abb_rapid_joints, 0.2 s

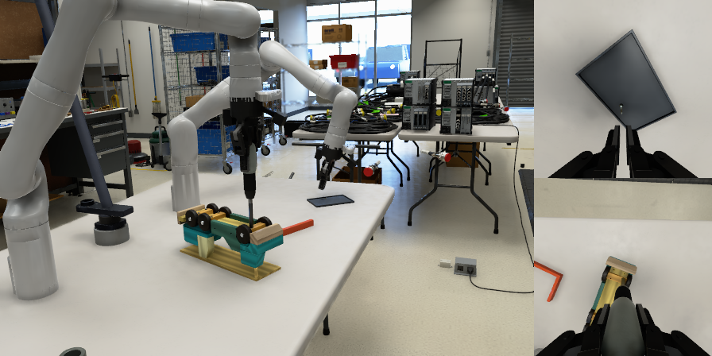R joints 27 30 -5 70 2 81 -30, 509 -75 287, -2 0 -100, 2 -100 0, 35. L joints -44 56 -36 76 34 75 -3, 492 575 69, -28 -3 -96, 10 -100 0, 8. Camera 990 -1062 509, -39 89 -24, 92 39 -4
T_ROB_R: MoveAbsJ [26.6,30.2,-4.6,69.9,2.0,80.8,-29.7], vmax, fine, tool0;
T_ROB_R: g_MoveTo 34.7;
T_ROB_L: MoveAbsJ [-44.4,56.3,-36.3,75.5,34.1,75.3,-2.8], vmax, fine, tool0;
T_ROB_L: g_MoveTo 8.0;

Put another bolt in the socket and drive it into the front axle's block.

T_ROB_R: MoveAbsJ [26.6,30.2,-4.6,70.4,2.1,80.2,-29.6], vmax, fine, tool0;
T_ROB_R: g_MoveTo 25.4;
T_ROB_L: g_MoveTo 9.0;
